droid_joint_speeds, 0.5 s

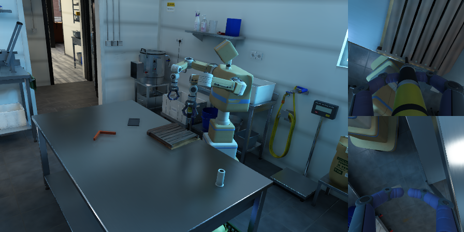R joints 101 45 -106 99 -79 5 138, 401 -333 123, 1 0 -100, 100 9 1, 6, tips 0 -12 130, 0 11 130. L joints 107 21 -105 116 -75 8 -30, 339 163 150, 1 0 -100, 82 -57 1, 23, tips 0 22 129, 0 -18 129. Torso joints 480. Base. Camera 769 1984 894, -15 -92 -37, -99 14 7

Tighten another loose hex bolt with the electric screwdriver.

[-0.02, 0.00, -0.01, 0.00, 0.02, -0.01, 0.00, 0.95, 0.000, 0.000, 0.000, 0.000, 0.000, 0.000, 0.10, -0.01, -0.12, 0.03, 0.13, 0.03, 0.04, 0.94, 0.000, 0.000, 0.000, 0.000, 0.002, 0.000, 0.007, 0.000, 0.000, 0.000]
